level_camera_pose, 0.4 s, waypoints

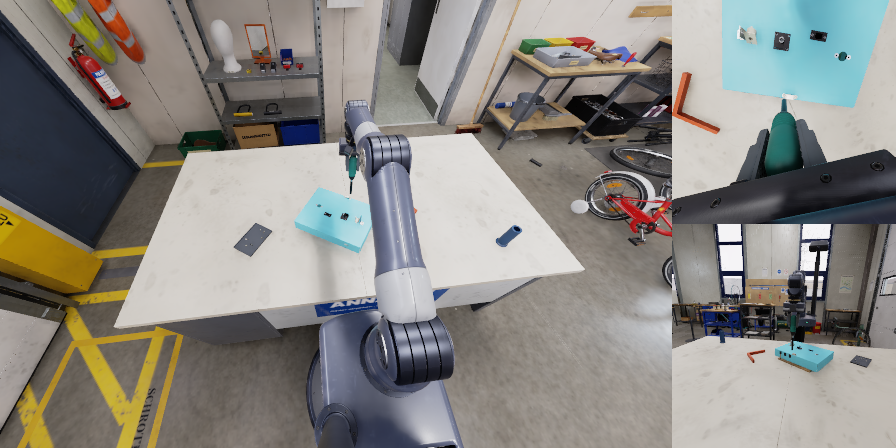R 67 598 716, 0 100 -2, -100 0 1, 31. Base. Head -6 54. Camera 842, 0 81 59, 100 0 0
R517650429500600498400500501031 B500500500 E500500

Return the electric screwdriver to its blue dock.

R522644427500600498400500501001
